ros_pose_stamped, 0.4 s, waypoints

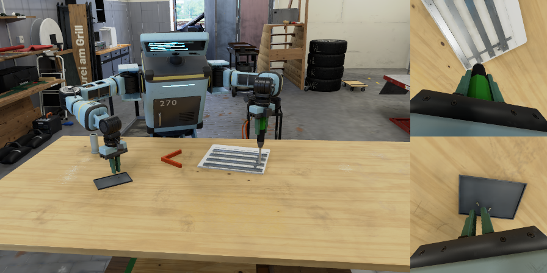R 508 -352 40, 0 0 -100, 57 -82 0, 12. L 582 295 178, 0 -1 -100, -33 95 -1, 33. Base. Camera 1881 -287 681, -91 23 -35, 25 97 -2
right_pose: {position: {x: 0.5081, y: -0.3519, z: 0.0395}, orientation: {x: -0.954, y: -0.301, z: 0.001, w: 0.001}}
right_gripper: {position: 0.0121}
left_pose: {position: {x: 0.5822, y: 0.2955, z: 0.1781}, orientation: {x: 0.165, y: -0.986, z: 0.004, w: 0.002}}
left_gripper: {position: 0.0327}
base: {forward: 0.0000, left: 0.0000, turn_left: 0.000}

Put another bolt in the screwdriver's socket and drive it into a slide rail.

right_pose: {position: {x: 0.5089, y: -0.3516, z: 0.0392}, orientation: {x: -0.952, y: -0.305, z: 0.002, w: 0.002}}
left_pose: {position: {x: 0.5825, y: 0.2961, z: 0.1754}, orientation: {x: 0.164, y: -0.987, z: 0.003, w: 0.001}}
left_gripper: {position: 0.0001}
base: {forward: -0.0001, left: -0.0002, turn_left: 0.000}
